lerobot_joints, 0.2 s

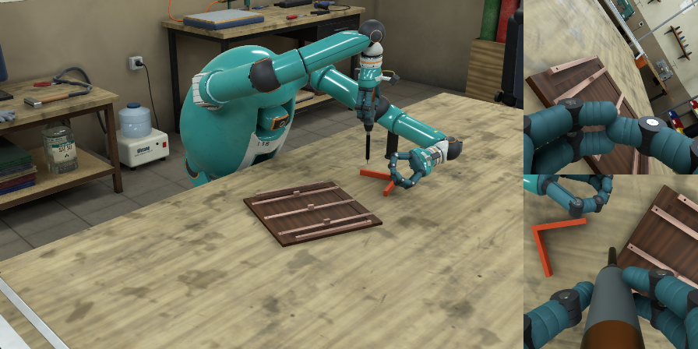R joints 134 42 -68 65 -75 106 -45, 573 -39 281, -1 8 -100, 21 -97 -8, 21, tips 0 -20 145, 12 17 146, -12 19 146. L joints 97 24 -27 18 -56 93 -136, 646 -10 106, -21 -97 -14, -63 2 78, 0, tips 0 5 129, 12 -4 130, -12 -4 130. Torso joints 355. Base. Camera 1513 -1360 813, -66 63 -41, 69 72 -1
{"right_j1.pos": 134.0, "right_j2.pos": 41.6, "right_j3.pos": -68.2, "right_j4.pos": 64.5, "right_j5.pos": -75.1, "right_j6.pos": 105.9, "right_j7.pos": -45.5, "right_grip.pos": 16, "right_thumb_x.pos": 0.0, "right_thumb_y.pos": -19.8, "right_thumb_z.pos": 145.0, "right_index_x.pos": 11.5, "right_index_y.pos": 16.9, "right_index_z.pos": 145.7, "right_middle_x.pos": -11.5, "right_middle_y.pos": 18.9, "right_middle_z.pos": 145.5, "left_j1.pos": 97.4, "left_j2.pos": 24.0, "left_j3.pos": -27.5, "left_j4.pos": 18.2, "left_j5.pos": -55.7, "left_j6.pos": 92.7, "left_j7.pos": -135.9, "left_grip.pos": 0, "left_thumb_x.pos": 0.0, "left_thumb_y.pos": 5.5, "left_thumb_z.pos": 129.0, "left_index_x.pos": 11.5, "left_index_y.pos": -4.0, "left_index_z.pos": 130.1, "left_middle_x.pos": -11.5, "left_middle_y.pos": -4.0, "left_middle_z.pos": 130.2, "t1.pos": 354.6, "forward.pos": 0.0, "left.pos": 0.0, "turn_left.pos": 0.0}

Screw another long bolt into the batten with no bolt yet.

{"right_j1.pos": 134.1, "right_j2.pos": 41.5, "right_j3.pos": -68.2, "right_j4.pos": 64.3, "right_j5.pos": -75.1, "right_j6.pos": 106.0, "right_j7.pos": -45.5, "right_grip.pos": 4, "right_thumb_x.pos": 0.0, "right_thumb_y.pos": -5.1, "right_thumb_z.pos": 139.5, "right_index_x.pos": 11.5, "right_index_y.pos": 6.8, "right_index_z.pos": 142.1, "right_middle_x.pos": -11.5, "right_middle_y.pos": 4.4, "right_middle_z.pos": 139.9, "left_j1.pos": 97.5, "left_j2.pos": 24.0, "left_j3.pos": -27.5, "left_j4.pos": 18.0, "left_j5.pos": -55.7, "left_j6.pos": 92.8, "left_j7.pos": -136.0, "left_grip.pos": 0, "left_thumb_x.pos": 0.0, "left_thumb_y.pos": 4.6, "left_thumb_z.pos": 128.5, "left_index_x.pos": 11.5, "left_index_y.pos": -3.8, "left_index_z.pos": 129.2, "left_middle_x.pos": -11.5, "left_middle_y.pos": -3.2, "left_middle_z.pos": 129.4, "t1.pos": 354.6, "forward.pos": 4.2, "left.pos": -18.5, "turn_left.pos": -0.1}
